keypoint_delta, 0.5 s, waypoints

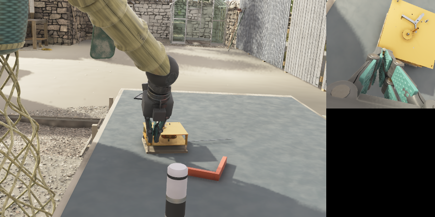R -15 353 1028, -8 90 44, 98 0 19, 6. Camera 428, 1 26 97, 100 -5 0

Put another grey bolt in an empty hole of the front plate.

R498502499508499504496499501
